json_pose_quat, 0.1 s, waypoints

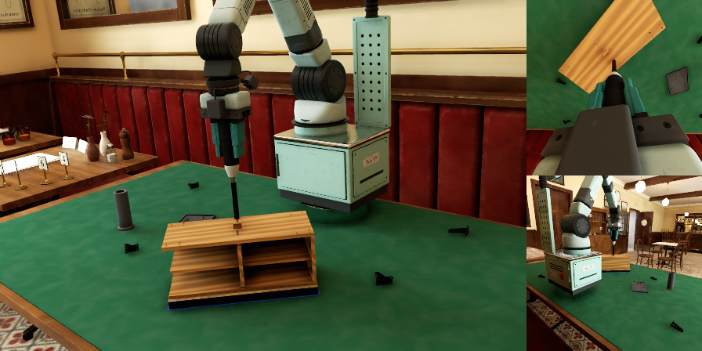R 441 58 299, 0 0 -100, 24 -97 0, 33. Camera 1178 846 573, -69 -66 -30, -67 74 -8
{"arm": {"position": [0.441, 0.058, 0.299], "rotation": [0.002, -0.993, -0.118, -0.002], "gripper": 0.033}}

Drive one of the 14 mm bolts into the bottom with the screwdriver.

{"arm": {"position": [0.440, 0.056, 0.299], "rotation": [0.000, -0.993, -0.118, -0.002], "gripper": 0.000}}
